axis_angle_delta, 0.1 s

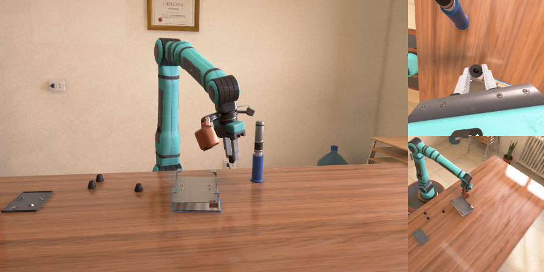R 606 -69 123, 1 20 -98, 100 -5 0, 27. Base. Camera 1427 -802 418, -78 58 -21, 59 80 2

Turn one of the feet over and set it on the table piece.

position: -3.7 -3.5 0.4; rotation: 1.00 -0.02 0.00 6.1; gripper: 0.0
base: 0.0 0.0 0.0
